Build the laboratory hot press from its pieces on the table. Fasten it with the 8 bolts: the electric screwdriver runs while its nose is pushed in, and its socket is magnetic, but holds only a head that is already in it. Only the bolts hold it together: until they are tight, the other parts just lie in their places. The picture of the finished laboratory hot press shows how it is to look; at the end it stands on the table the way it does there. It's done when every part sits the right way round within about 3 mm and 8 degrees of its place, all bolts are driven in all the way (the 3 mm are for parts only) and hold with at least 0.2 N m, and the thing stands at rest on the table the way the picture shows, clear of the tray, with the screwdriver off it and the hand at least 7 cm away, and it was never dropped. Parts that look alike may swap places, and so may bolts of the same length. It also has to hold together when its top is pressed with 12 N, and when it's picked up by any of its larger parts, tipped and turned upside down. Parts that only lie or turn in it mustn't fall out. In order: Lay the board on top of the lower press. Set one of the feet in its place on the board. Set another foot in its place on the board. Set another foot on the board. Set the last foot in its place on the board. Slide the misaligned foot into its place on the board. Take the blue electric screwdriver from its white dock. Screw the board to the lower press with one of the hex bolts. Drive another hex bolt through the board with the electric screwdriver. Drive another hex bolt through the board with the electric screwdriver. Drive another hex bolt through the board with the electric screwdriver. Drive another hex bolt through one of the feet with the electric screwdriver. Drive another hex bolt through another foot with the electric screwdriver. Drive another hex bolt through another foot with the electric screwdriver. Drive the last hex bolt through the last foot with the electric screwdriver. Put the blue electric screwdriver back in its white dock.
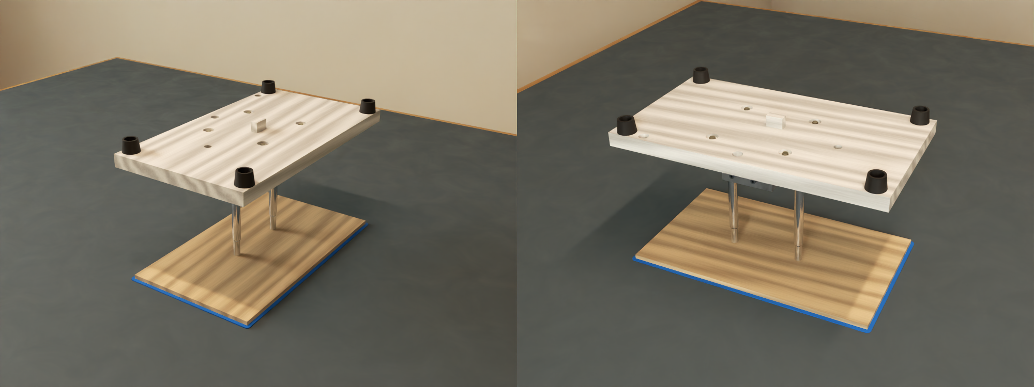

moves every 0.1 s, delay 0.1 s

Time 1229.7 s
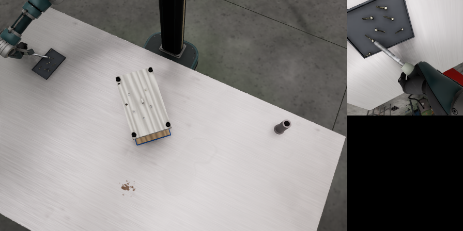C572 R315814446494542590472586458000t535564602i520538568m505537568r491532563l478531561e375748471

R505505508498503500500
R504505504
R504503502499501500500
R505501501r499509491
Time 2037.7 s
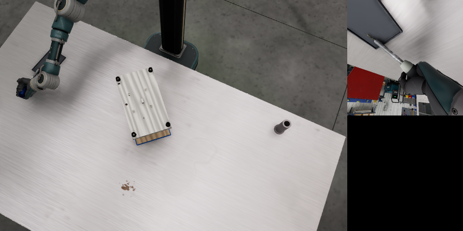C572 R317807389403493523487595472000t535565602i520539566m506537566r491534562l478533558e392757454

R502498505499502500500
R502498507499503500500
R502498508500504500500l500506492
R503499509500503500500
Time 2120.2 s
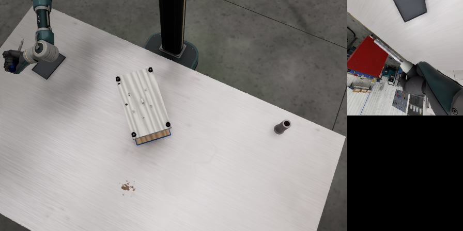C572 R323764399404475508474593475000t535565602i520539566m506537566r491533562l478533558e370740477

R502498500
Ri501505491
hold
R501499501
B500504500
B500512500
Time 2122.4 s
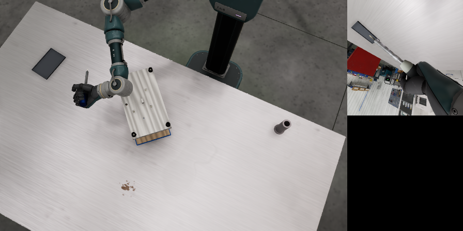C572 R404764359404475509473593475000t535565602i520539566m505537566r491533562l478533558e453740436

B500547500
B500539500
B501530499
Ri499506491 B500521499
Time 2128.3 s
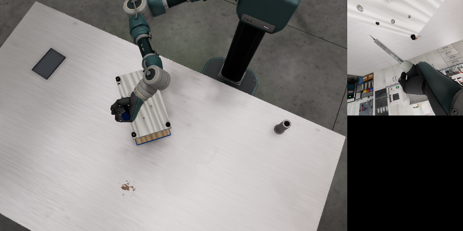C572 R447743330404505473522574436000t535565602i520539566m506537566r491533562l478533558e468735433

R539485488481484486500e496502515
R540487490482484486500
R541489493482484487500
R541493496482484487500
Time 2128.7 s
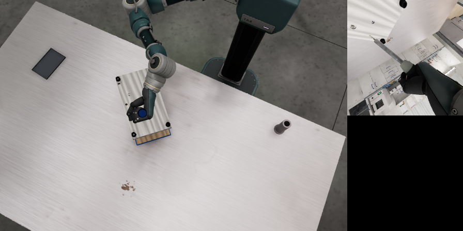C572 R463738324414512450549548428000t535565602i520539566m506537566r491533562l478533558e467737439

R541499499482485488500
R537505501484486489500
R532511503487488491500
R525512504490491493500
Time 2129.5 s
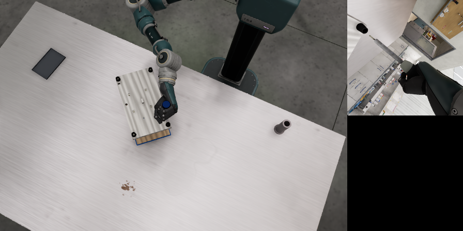C572 R484742324433509426574514435000t535565602i520539566m506537566r491534562l478533558e468747449

R502499501500500500500
hold
R501499501
hold
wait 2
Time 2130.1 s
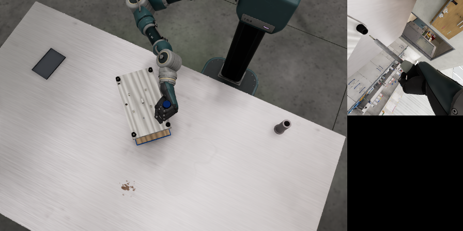C572 R484742324433508426574514435000t535565602i520539566m506537566r491534562l478533558e468747450

hold
hold
hold
hold
Rm499508495
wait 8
Rr499508494
hold
hold
hold
hold
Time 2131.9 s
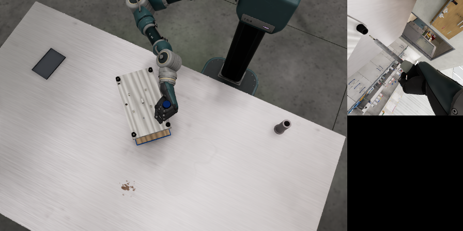C572 R484742324433508426574514435000t535565602i520539566m505537566r491533562l478533557e468747450

hold
hold
Rr498509495
Rm500509495
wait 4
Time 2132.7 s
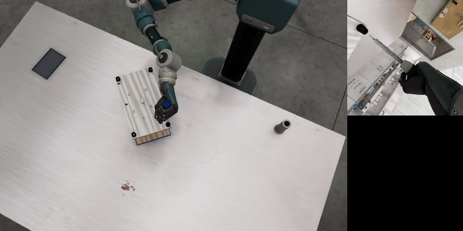C572 R484742324433508426574514435000t535565602i520539566m505537566r490533562l478533557e468747450

hold
Rr499509494
hold
hold
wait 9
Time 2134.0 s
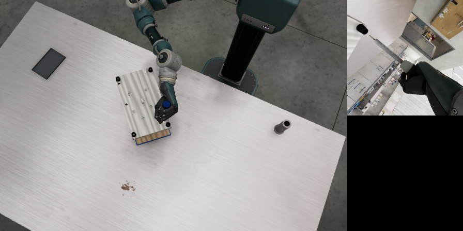C572 R484742324433508426574514435000t535565602i520539566m505537566r490533562l478533557e468747450

hold
hold
Rr499509495
hold
Rm500509496
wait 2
R502500500
R502501499
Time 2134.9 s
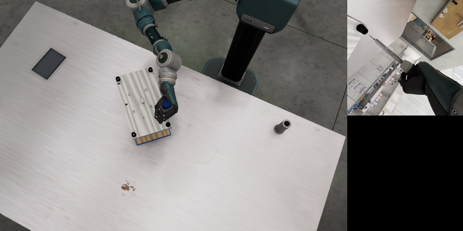C572 R484743324433508426574514435000t535565602i520539566m506538566r491534562l478533558e468747450

R502503499
R502504500
R502505500m499508495
R502505500r499509494
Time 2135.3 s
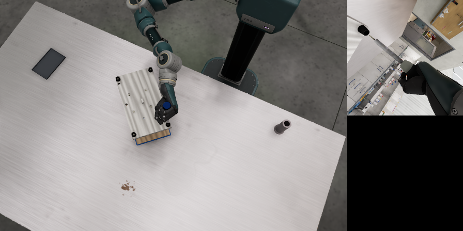C572 R484744324433508426574514435000t535565602i520539566m506538566r491534562l478533558e469749449

R502505500501500500500
R502504501
R501503501
R501503501
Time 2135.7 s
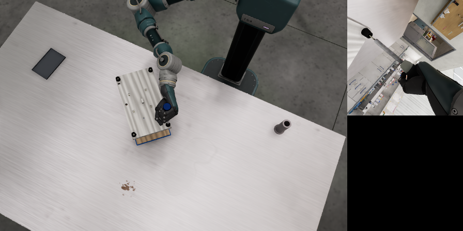C572 R484747324433509426574515435000t535565602i520539566m505537566r491534562l478533557e469750450

R501502501
hold
R502500500
hold
hold
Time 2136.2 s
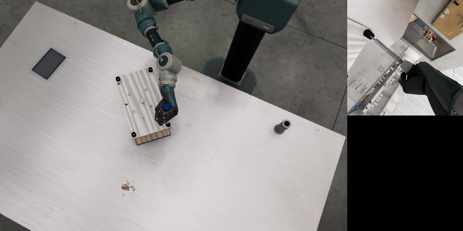C572 R484748324433508426574515435000t535565602i520539566m505537566r491534562l478533557e469750450

hold
hold
hold
hold
Rm500508495
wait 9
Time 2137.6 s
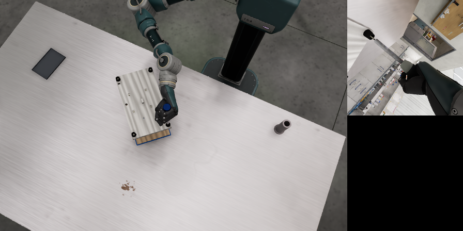C572 R484748324433508426574515435000t535565602i520539566m506537566r491533562l478533557e469750450

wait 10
Rm500509495
hold
hold
hold
hold
hold
hold
hold
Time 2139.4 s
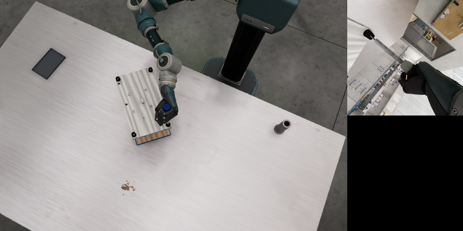C572 R484748324433509426574515435000t535565602i520539566m506537566r491533562l478533557e469750450

hold
Rm499509495
hold
hold
Rr498508494
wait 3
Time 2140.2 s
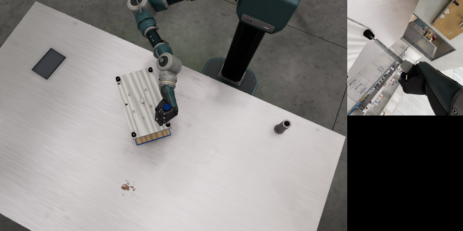C572 R484748324433509426574515435000t535565602i520539566m505537566r490533562l478533557e469750450

hold
Rr499509495
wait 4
R502499501
hold
R502500500
R502500500
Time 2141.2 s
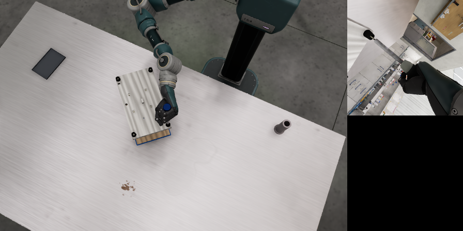C572 R484748324433508426574515435000t535565602i520539566m505537566r490533562l478533557e469750450

hold
R502500501
hold
R502500501l501506492
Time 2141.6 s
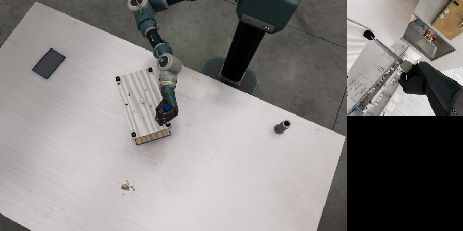C572 R484748324433509426574515435000t535565602i520539566m505537566r490533562l478533557e470751450

R502500501
R502501501r499509494
R502502500
Rm500509496
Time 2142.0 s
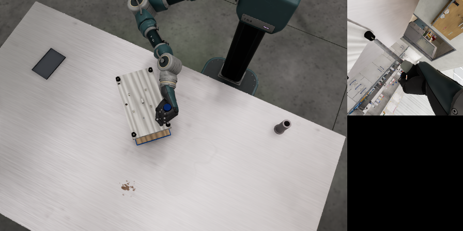C572 R485749324433509426574515435000t535565602i520539566m505537566r491533562l478534558e470751450

R501501500l500506492
R501502501
R501503501
R502503501
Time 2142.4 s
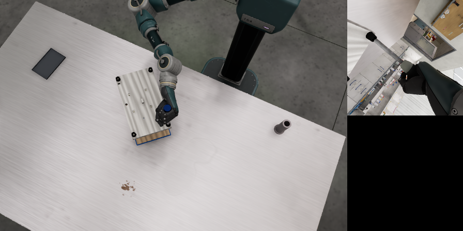C572 R484750324433508426574515435000t535565602i520539566m506537566r491533562l478534557e470752450

R502502501
R502501501m500508495
hold
hold
R501499500
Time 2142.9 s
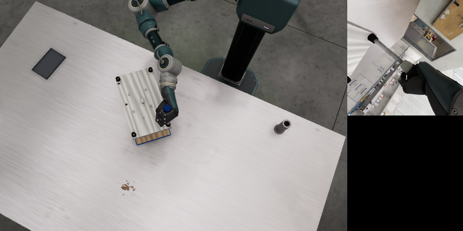C572 R485751324433509426574515435000t535565602i520539566m506537566r491533562l478533557e470752450

hold
hold
R502499501
hold
hold
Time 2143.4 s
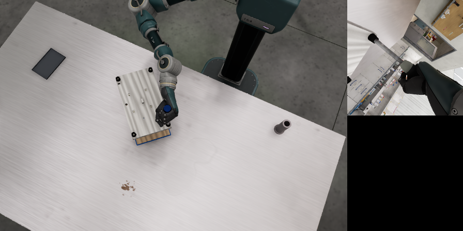C572 R484751324433509426574515435000t535565602i520539566m506537566r491533562l478533557e470752450

hold
hold
Rr499509495
hold
hold
hold
hold
Rm499509495
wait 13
Rr499508494
hold
hold
hold
Rl500506492
hold
hold
hold
hold
Rr499509495
Rm500509495
hold
hold
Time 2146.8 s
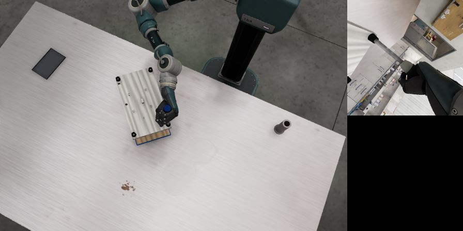C572 R484751324433508426574515435000t535565602i520539566m506537566r491534562l478533557e470752450

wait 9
Rr498509494
R502500501
hold
R502501501
hold
R501501501
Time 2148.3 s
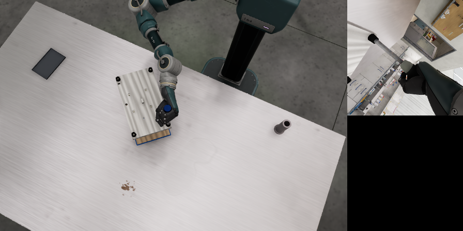C572 R485751324433508426574515435000t535565602i520539566m506537566r490533562l478533557e470752450

R500501501i501506491
hold
R500500500
R501500499
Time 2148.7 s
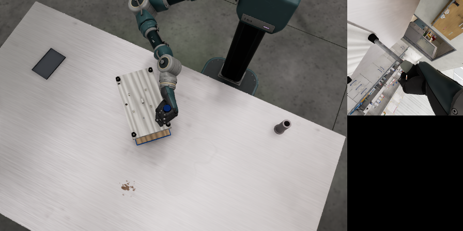C572 R484751324433509426574514435000t535565602i521539566m506537566r490533562l478533557e470752450

R502500499
R503500500r499509495
R503500500
R504500501i500506492
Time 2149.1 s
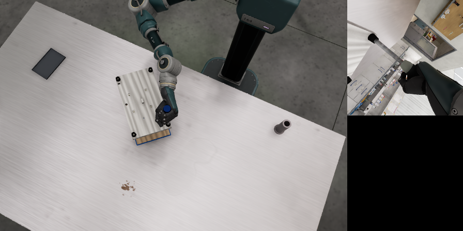C572 R484751323433509426574515435000t535565602i521539566m506537566r490533562l478533557e470752450

hold
R502500502r499509494
hold
hold
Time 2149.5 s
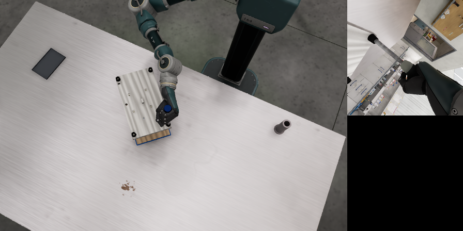C572 R485751324433509426574515435000t535565602i520539566m506537566r491533562l478533557e470752450

R501499500
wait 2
Rl501506492
hold
Re503506502
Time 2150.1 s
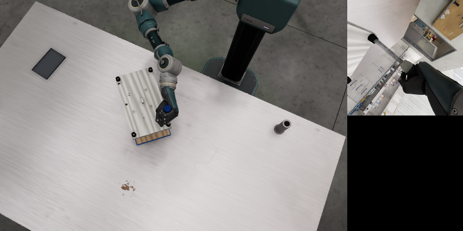C572 R485751324433509426574515435000t535565602i520539566m506537566r491533562l478534557e470752450

Ri500506492
hold
R502500501l500506492
R502502501
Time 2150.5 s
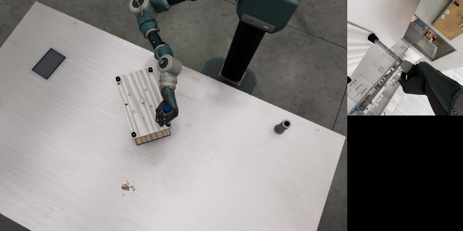C572 R484751324433509426574515435000t535565602i520539566m506537566r491533562l478534557e471754450

R502504500499500500500
Ri499506491
R502504500
R501504500500500501500
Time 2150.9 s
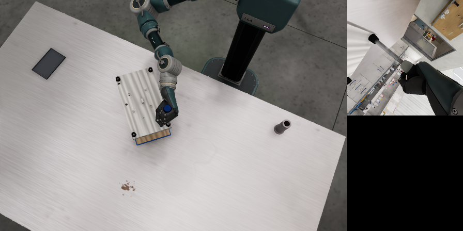C572 R484752324433508426574514435000t535565602i520539566m506537566r491533562l478534557e471754450

hold
R502504501499500501500
Ri500506492
R501504500
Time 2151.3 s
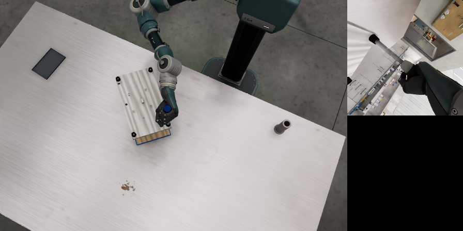C572 R485752324434508426575514435000t535565602i520539566m505537566r491533562l478533557e471754451

R501504500
Ri501506492
R502504500
R502505500r499509495
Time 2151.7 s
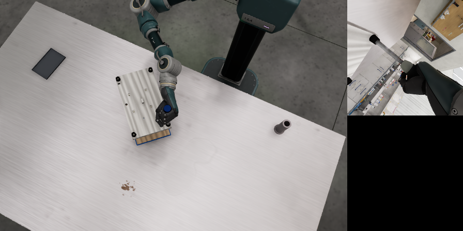C572 R484752324434508426575514435000t535565602i520539566m505537566r491533562l478533557e471754451

hold
hold
hold
hold
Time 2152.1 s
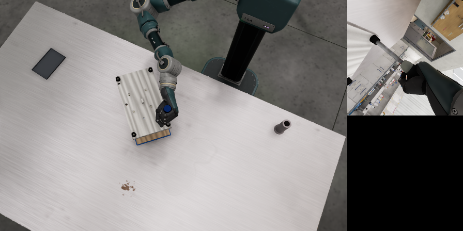C572 R484752324434508426575515435000t535565602i520539566m505537566r491534562l478533557e471754451

hold
R501504500
hold
R501505500
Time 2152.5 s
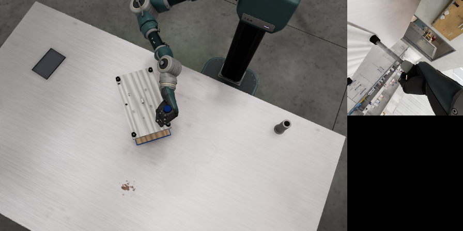C572 R484753324434508426575515435000t535565602i520539566m505537566r491534562l478533557e471754451

hold
hold
hold
hold
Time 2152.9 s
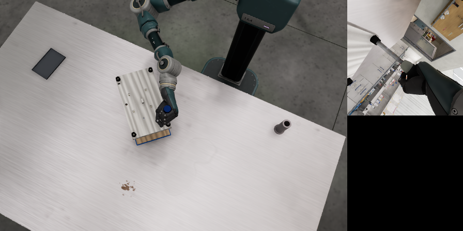C572 R484753324434508426575514435000t535565602i520539566m505537566r491534562l478533557e471754451

R502504501i500506492
hold
hold
R502505500
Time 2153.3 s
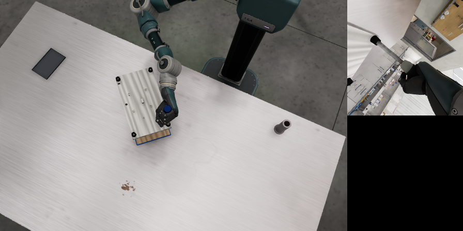C572 R484753324434508426575514435000t535565602i520539566m505537566r491534562l478533557e472755451

hold
hold
hold
hold
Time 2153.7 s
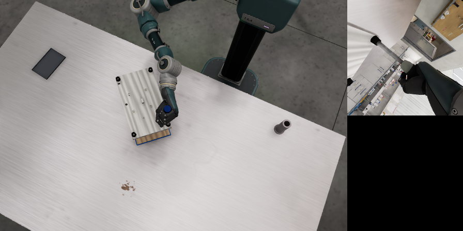C572 R485753324434508426575515435000t535565602i520539566m505537566r491534562l478534557e472755451

hold
hold
R501505500r500509494
hold
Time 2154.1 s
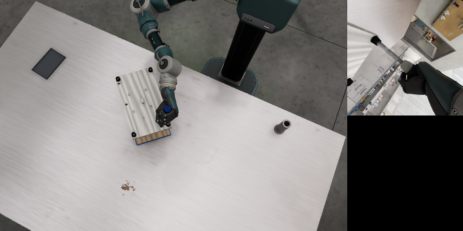C572 R485753324434508426575515435000t535565602i520539566m505537566r491534562l478534557e472755451

hold
hold
hold
Rr499509494
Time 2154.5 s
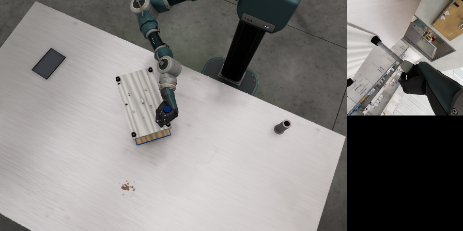C572 R484753324434508426575515435000t535565602i520539566m505537566r491534562l478533557e472755451

hold
Rr498509494
hold
R502505500
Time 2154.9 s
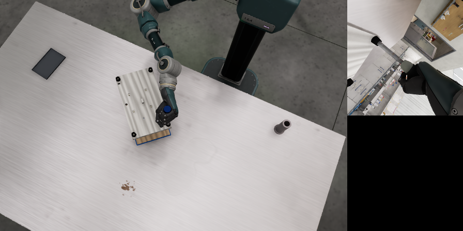C572 R484753324434508426575515435000t535565602i520539566m505537566r491533562l478533557e472755451

Rl500506492
hold
hold
hold
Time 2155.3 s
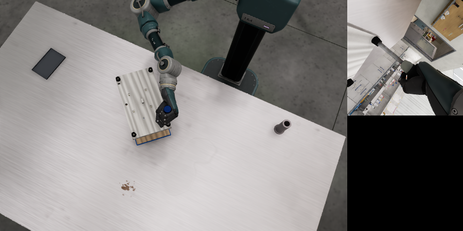C572 R484754324434508426575515435000t535565602i520539566m505537566r490533562l478533557e472755451

hold
R501504501499501501500
R501505501m499508495
hold
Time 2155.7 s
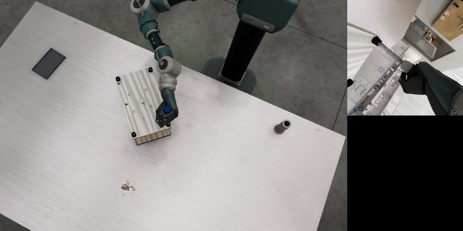C572 R484754324434508426575515435000t535565602i520539566m505537566r490534562l477534558e472755451

hold
hold
hold
hold
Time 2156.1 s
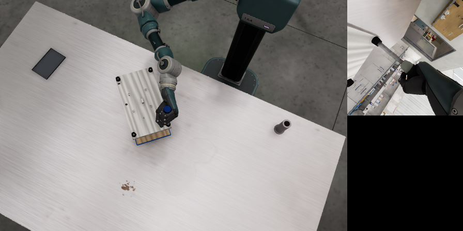C572 R484754324434508426575514435000t535565602i520539566m505537566r490534562l477534558e472755451

Rm500508495
Re504509502
Rl501506491
hold
